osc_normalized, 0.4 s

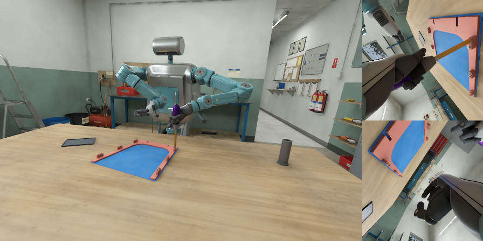R 483 -14 158, 69 -69 -19, 71 71 0, 5, tips 17 32 106, 18 62 108, 6 43 74. L 544 254 158, 93 0 -37, 2 100 5, 0, tips 65 -95 79, 21 -31 76, 5 -27 63. Base. Camera 1191 588 353, -89 -39 -24, -41 91 4

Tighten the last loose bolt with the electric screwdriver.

[0.000, 0.000, 0.000, 0.000, 0.000, 0.000, 0.88, 0.000, 0.000, 0.000, 0.000, 0.000, 0.000, 0.000, 0.000, 0.000, 0.002, 0.000, 0.002, 0.000, 0.000, 0.000, 1.00, 0.000, 0.000, 0.000, 0.000, 0.000, 0.000, 0.000, 0.000, 0.000, 0.000, 0.000, 0.000]
